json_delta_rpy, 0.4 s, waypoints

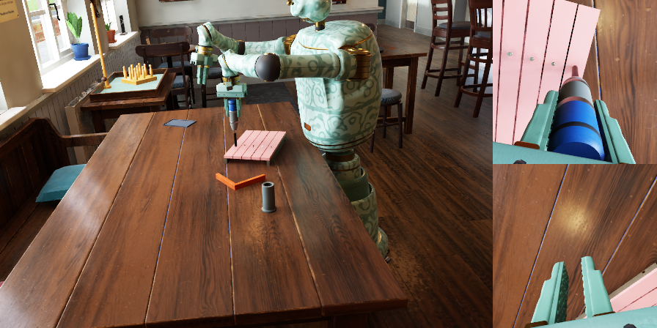R 514 -322 269, 21 0 -98, -92 -34 -19, 16. L 454 -63 179, 0 0 -100, 81 -58 0, 35. Base. Camera 927 1586 683, -27 -88 -39, -94 32 -6

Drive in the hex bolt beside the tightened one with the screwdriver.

{"right": {"position": {"x": -0.7, "y": 0.3, "z": 0.5}}, "left": {"position": {"x": -22.3, "y": 16.3, "z": 18.8}, "rotation": {"roll": 0.1, "pitch": 0.0, "yaw": 0.1}, "grip": 0.22}}
